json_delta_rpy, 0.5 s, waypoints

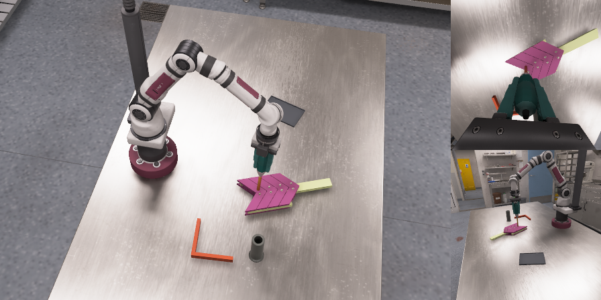R 390 -68 163, -3 -4 -100, 98 -19 -2, 30. Camera 445 -1022 1514, -11 59 -80, 98 19 1

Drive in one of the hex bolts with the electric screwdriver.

{"arm": {"position": {"x": 13.6, "y": 20.2, "z": -2.1}, "rotation": {"roll": -8.0, "pitch": 5.7, "yaw": -0.5}, "grip": 0.00}}
